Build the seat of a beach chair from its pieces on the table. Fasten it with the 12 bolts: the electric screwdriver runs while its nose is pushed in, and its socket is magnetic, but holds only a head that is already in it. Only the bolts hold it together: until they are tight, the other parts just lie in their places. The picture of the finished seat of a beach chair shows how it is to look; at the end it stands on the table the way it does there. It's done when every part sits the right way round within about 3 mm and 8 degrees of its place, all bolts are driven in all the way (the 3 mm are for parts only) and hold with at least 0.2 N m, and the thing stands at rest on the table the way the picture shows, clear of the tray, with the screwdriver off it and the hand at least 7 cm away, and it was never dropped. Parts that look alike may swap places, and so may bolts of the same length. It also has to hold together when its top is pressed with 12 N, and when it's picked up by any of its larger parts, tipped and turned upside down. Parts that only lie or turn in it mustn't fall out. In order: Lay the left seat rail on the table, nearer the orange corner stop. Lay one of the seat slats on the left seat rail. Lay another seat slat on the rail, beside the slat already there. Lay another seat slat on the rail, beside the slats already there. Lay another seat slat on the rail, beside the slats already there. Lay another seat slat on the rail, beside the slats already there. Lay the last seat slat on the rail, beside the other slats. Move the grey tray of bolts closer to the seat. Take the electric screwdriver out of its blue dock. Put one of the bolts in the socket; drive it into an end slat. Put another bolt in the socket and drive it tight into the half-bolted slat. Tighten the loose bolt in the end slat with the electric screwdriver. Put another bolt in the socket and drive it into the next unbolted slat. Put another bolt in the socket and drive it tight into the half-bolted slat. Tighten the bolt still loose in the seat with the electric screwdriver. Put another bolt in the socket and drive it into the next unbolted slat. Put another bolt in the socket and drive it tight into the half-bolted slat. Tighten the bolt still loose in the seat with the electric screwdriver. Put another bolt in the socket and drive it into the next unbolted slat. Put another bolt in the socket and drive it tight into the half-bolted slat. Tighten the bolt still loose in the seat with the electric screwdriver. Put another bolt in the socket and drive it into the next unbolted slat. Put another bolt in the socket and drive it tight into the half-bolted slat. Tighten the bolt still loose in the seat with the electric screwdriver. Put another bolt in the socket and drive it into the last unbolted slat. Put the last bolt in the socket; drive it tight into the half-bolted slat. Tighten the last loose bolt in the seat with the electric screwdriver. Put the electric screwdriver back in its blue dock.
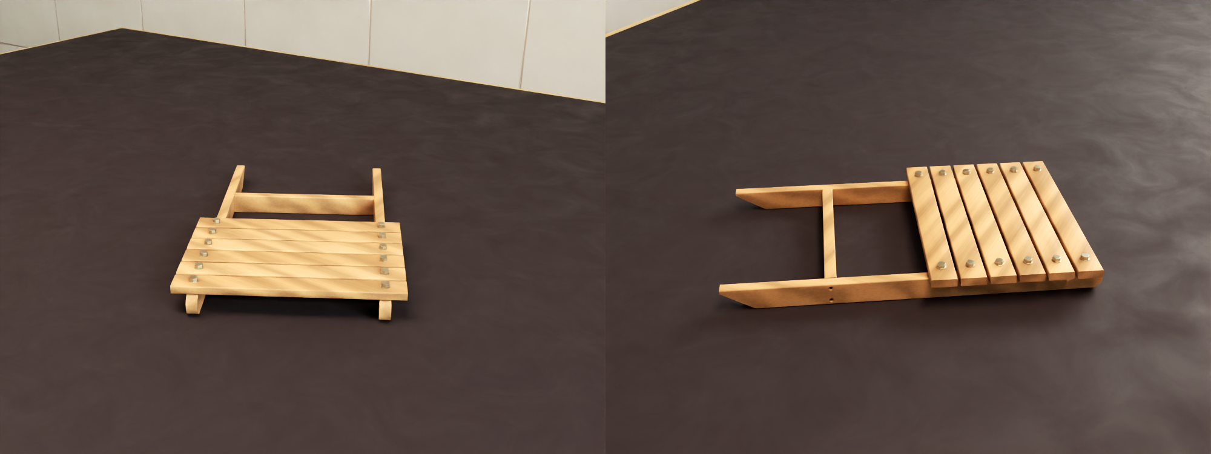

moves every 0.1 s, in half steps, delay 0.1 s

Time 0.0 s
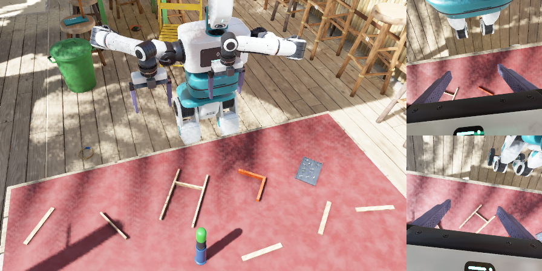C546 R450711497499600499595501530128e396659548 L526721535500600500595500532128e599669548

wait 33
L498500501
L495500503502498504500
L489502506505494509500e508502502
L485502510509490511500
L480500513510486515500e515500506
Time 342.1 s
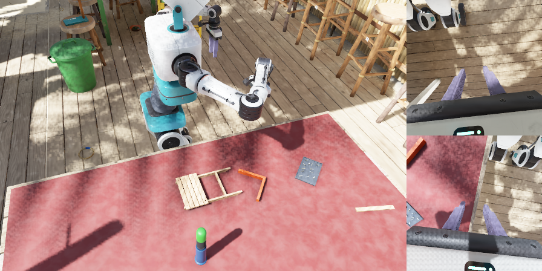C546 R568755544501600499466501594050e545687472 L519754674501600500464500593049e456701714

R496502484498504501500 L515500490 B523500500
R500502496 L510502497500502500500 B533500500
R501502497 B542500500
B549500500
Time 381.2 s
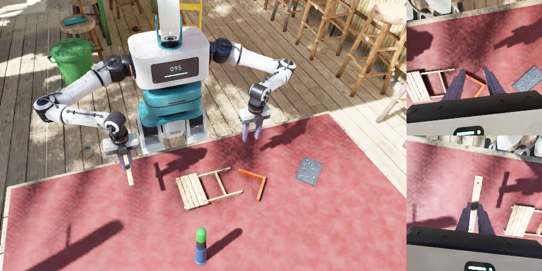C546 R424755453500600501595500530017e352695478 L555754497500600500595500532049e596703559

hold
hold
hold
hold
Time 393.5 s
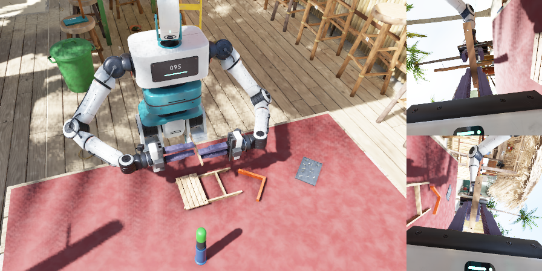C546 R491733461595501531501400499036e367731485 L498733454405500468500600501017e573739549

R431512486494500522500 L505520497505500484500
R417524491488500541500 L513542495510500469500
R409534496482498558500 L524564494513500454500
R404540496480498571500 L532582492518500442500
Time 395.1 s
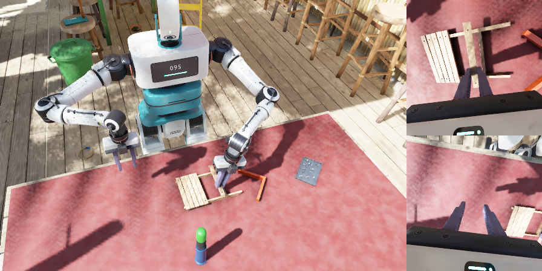C546 R423755454499600499595501530049e352698479 L520780449478597492592524530017e572714520

hold
hold
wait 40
L497500499
L489502497
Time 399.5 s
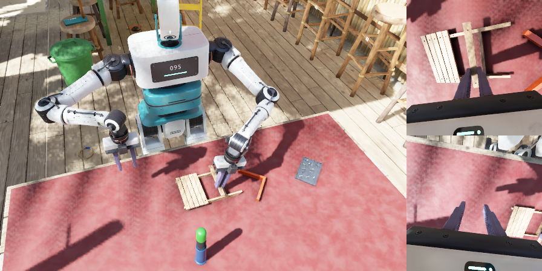C546 R423755454499600500595501531049e353698479 L519781449477597492592524530017e572714520

L478508494
L462514489502498499500
L450516484
L456518486
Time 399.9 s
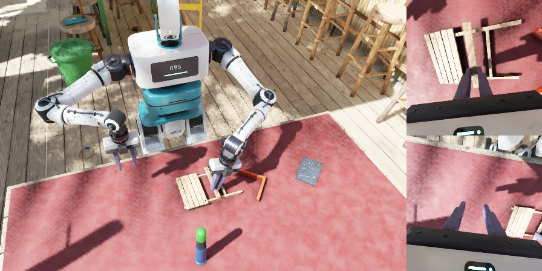C546 R423755454499600500595501531049e353698479 L513783447477597493592524531017e569715517

L466520489
L478516494
L489508497
hold
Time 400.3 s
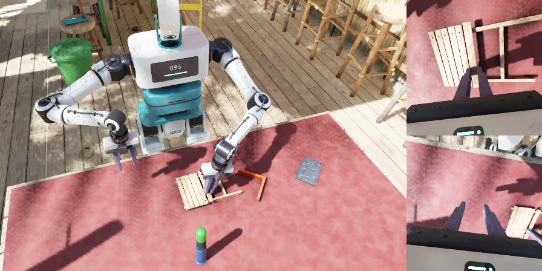C546 R423755454499600500595501531049e353698479 L507786445478597493592524531017e562717513

L500502500
hold
hold
hold
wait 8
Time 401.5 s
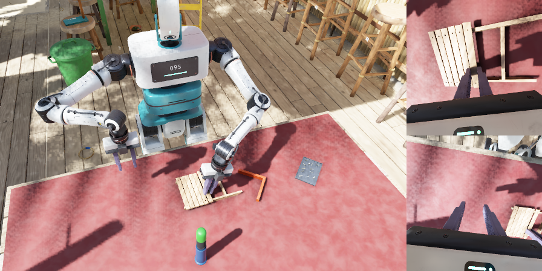C546 R423755454499600500595501531049e353698479 L507787445477597492592524531017e562717513

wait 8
L500502500498500501500
L500504500
L500504500498500501505
hold
L500502500500500500514
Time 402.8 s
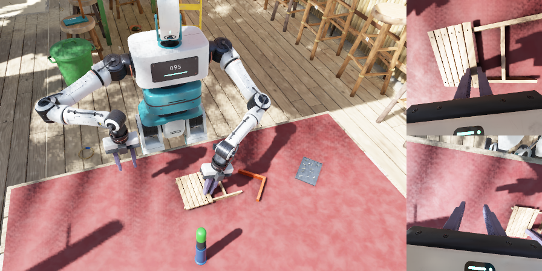C546 R423755454499600500595501531049e353698479 L507787445477597491592525531017e563718514

hold
L500500500501500502487
hold
L500500500
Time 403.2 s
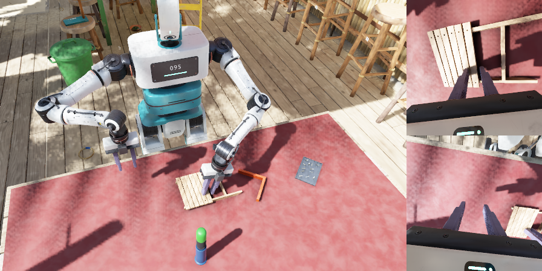C546 R423755454499600500595501531049e353698479 L507788445476597491592525531031e563718514

hold
L500500500499500498504
hold
hold
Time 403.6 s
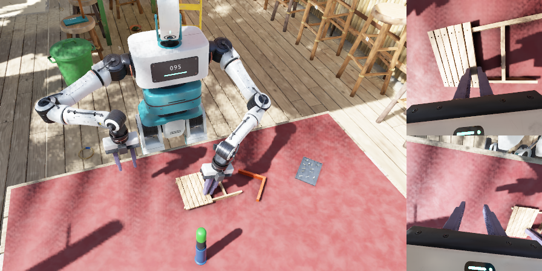C546 R423755454499600500595501531049e353698479 L507788445477597491592525531018e563718514

hold
L499500498501500502505
hold
L498500501500500500503
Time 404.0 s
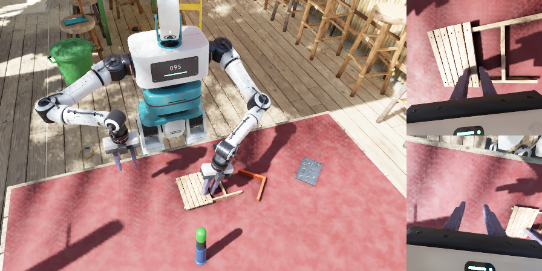C546 R423755454499600500595501531049e353698479 L507787445476597491592525531027e563718514

hold
hold
hold
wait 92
L502496499
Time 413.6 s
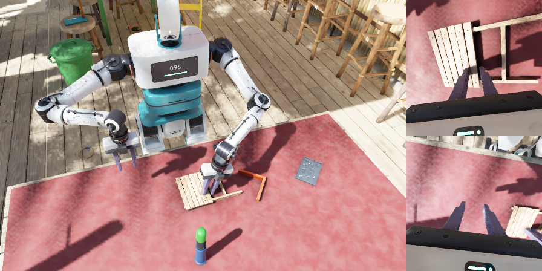C546 R423755454499600500595501531049e353698479 L506787445476597491592525531030e563718514

L503488501
L506476503
L512462505e516478500
L522456506501502497505
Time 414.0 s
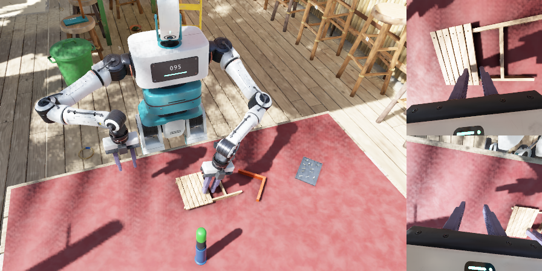C546 R423755454499600500595501531049e353698479 L507784446476597491592525531030e564717514

L540462510501506497500
L556474515499510498512
L575486520498514496500
L589496524499516494520
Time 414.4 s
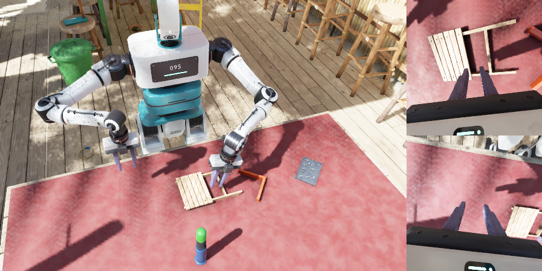C546 R423755454499600500595501531049e353698479 L517776448478597492594523526036e570712517

L591500525499518494500
L591500525499518494508
L593498524499518494500e539480538
L593498524501518493508
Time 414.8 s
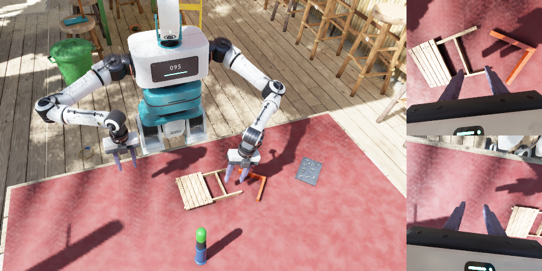C546 R423755454499600500595501531049e353698479 L538776454482598493597519513058e580710526

L593498524500518491500
L593496524498518492507
L593496524499516494500
L591498525502516495508
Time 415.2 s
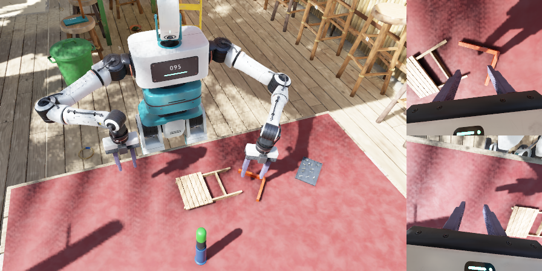C546 R423755454499600500595501531049e353698479 L558775460486599494599514498073e587706535

L591498525501518493500
L593498524499518494508
L593498524499518494500e517482527
L591498525501518493508
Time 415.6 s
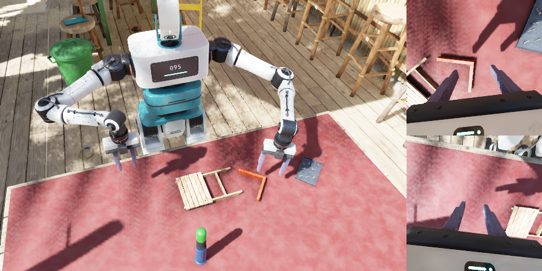C546 R423755454499600500595501531049e353698479 L579775466489599496598510485089e591704542

L591496525501518493500
L590498526501518493508
L590500526501518493500
L591500525501516493507
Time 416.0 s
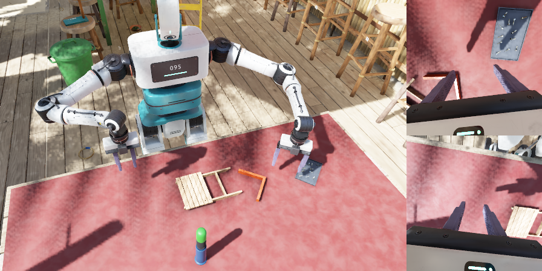C546 R423755454499600500595501531049e353698479 L599774472494600497596505471105e594701547

L592498522502516495500
L589498521502518495507
L585498522501518493500
L574498519501514493503
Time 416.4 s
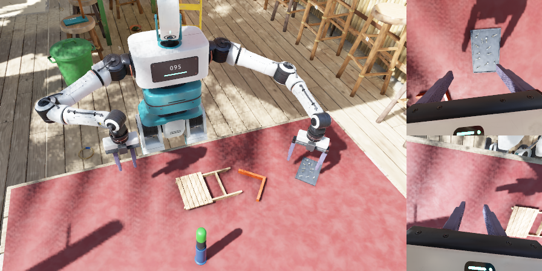C546 R423755454499600500595501531049e353698479 L619774478497600499591502459119e594700548

L552498512500510496500
L531500506501506497500
L515500503
hold
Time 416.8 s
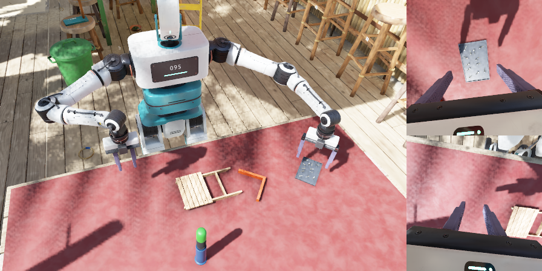C546 R423755454499600500595501531049e353698479 L629774480499600499588500453122e593700546

hold
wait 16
L500502500
L500510500
L501520502
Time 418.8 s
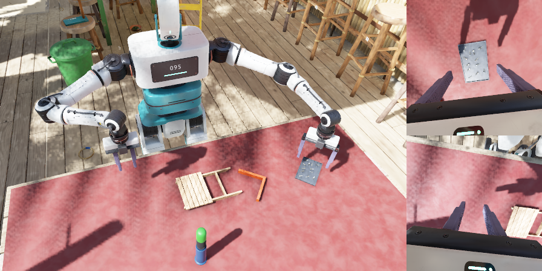C546 R423755454499600500595501531049e353698479 L629774480500600499588500453122e593700546

L502534504e499506498
Re500492500 L504548503500502500500
L503552501
L501550502
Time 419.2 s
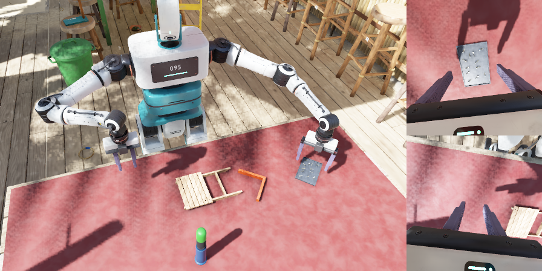C546 R423755454499600500595501531049e353697479 L630781481500600500588500452122e593701545

L501536502
L502520499
L502510499499500498500
L500502500
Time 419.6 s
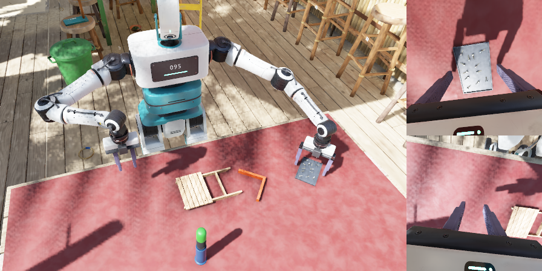C546 R423755454499600500595501531049e353697479 L630789481500600500588500452122e591704542

hold
hold
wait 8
L500502500
L500506500
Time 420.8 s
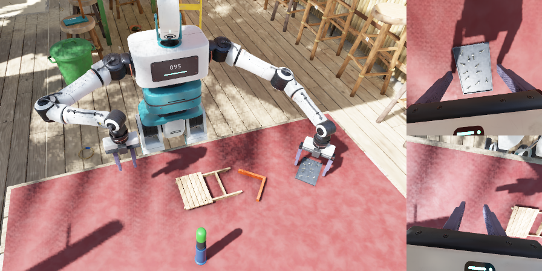C546 R423755454499600500595501531049e353697479 L630790481500600499588499452122e591704543

L500510500
L500512500
L500512500
L500508500
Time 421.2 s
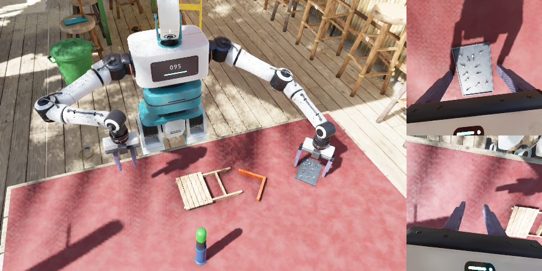C546 R423755454499600500595501531049e353697479 L630792481500600499588499452122e590705542

L500504500
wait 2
L500500500500500500460
L500500500500500500460
L500500500500500500460
